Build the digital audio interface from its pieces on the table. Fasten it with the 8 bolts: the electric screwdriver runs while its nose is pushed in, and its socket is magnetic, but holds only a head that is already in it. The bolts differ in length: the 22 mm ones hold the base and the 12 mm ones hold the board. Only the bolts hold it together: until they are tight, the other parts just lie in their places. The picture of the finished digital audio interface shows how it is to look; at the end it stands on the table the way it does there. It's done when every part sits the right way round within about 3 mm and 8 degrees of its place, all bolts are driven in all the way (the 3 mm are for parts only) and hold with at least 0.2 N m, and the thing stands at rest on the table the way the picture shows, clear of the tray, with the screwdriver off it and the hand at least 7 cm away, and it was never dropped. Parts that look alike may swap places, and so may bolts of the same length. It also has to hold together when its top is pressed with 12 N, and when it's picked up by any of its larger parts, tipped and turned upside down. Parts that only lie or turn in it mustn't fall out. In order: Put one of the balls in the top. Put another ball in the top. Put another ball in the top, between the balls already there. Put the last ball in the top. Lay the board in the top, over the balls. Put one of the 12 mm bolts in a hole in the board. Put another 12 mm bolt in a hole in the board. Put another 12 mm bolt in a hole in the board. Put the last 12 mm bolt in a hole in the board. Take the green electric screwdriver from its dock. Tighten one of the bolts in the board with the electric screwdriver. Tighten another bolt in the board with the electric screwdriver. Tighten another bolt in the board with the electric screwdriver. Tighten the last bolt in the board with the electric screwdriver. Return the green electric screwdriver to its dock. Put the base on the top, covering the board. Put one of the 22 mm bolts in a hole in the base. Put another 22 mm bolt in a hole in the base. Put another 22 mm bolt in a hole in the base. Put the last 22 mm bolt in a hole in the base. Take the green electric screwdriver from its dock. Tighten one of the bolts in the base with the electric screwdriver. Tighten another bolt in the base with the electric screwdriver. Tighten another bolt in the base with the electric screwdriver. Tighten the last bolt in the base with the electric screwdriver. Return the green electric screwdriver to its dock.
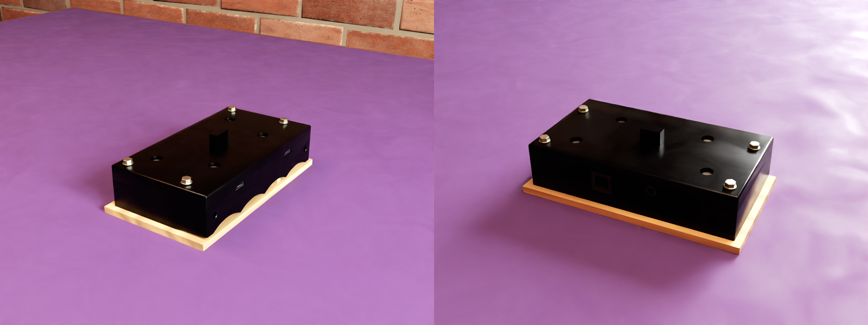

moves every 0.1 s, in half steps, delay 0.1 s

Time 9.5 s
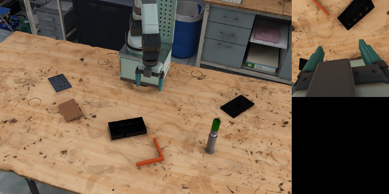C541 R508720521500600500404500529094e501609584

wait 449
R498500499500500500495
R487502502499504502500
R473506504496510503482
R447512510493518505500
R423516515489524508484
R407520520487530511500
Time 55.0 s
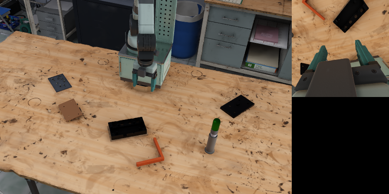C541 R500721523497600496408499538069e500609585

R398524524486534513483
R396530528488534514500
R403536527488532514484
R404542534490534515500
R410544540490532515493
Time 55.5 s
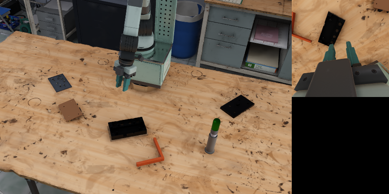C541 R474729529484598488424495564030e497608586

R413546543491532516500
R419550545494532515500
R421554548494530515500
R425554550493530517500
R428556552495530518500
